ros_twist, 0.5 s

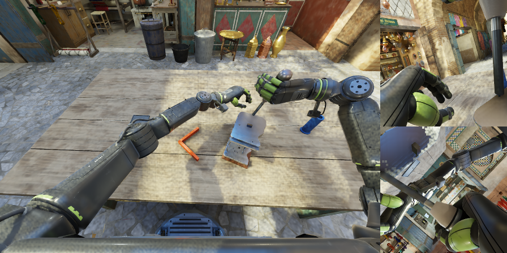R 512 -240 296, 82 56 -6, -56 81 -18, 0, tips 15 42 123, 21 49 124, 5 42 122, -12 47 122, -27 48 108. L 589 -262 146, 6 -75 -66, -51 55 -66, 13, tips 15 -33 125, 24 -60 126, 6 -61 125, -10 -41 66, -21 -39 59. Base. Head 0 50. Camera 100 -3 561, 64 0 -77, 0 -100 0

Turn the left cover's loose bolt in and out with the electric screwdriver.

right_twist: {linear: {x: 0.000, y: 0.000, z: 0.000}, angular: {x: 0.00, y: 0.00, z: 0.00}}
right_gripper: {position: 0.000}
right_thumb: {thumb_x: 0.000, thumb_y: 0.000, thumb_z: 0.000}
right_index: {index_x: 0.000, index_y: 0.000, index_z: 0.000}
right_middle: {middle_x: 0.000, middle_y: 0.000, middle_z: 0.000}
right_ring: {ring_x: 0.000, ring_y: 0.000, ring_z: 0.000}
right_little: {little_x: 0.000, little_y: 0.000, little_z: 0.000}
left_twist: {linear: {x: 0.000, y: 0.000, z: 0.000}, angular: {x: 0.00, y: 0.00, z: 0.00}}
left_gripper: {position: 0.012}
left_thumb: {thumb_x: 0.000, thumb_y: 0.000, thumb_z: 0.000}
left_index: {index_x: 0.000, index_y: 0.000, index_z: 0.000}
left_middle: {middle_x: 0.000, middle_y: 0.000, middle_z: 0.000}
left_ring: {ring_x: 0.000, ring_y: 0.000, ring_z: 0.000}
left_little: {little_x: 0.000, little_y: 0.000, little_z: 0.000}
cmd_vel: {linear: {x: 0.000, y: 0.000}, angular: {z: 0.000}}
head: {pan: 0.00, tilt: 0.00}
